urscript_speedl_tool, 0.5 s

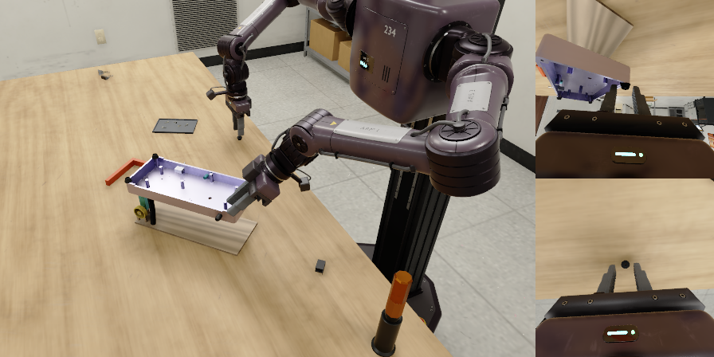R -100 740 1265, 0 100 0, -41 0 91, 32. L -78 623 727, -70 71 -7, 10 0 -99, 27. Base. Camera 782, 0 60 80, 100 0 0

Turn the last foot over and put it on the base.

speedl(in_tool([0.000, 0.001, 0.000, 0.00, 0.00, 0.00]), a=5) # right
rq_move(174) # right
speedl(in_tool([-0.001, 0.000, -0.003, 0.00, 0.00, 0.00]), a=5) # left
rq_move(198) # left
set_base([0.000, 0.000, 0.000])
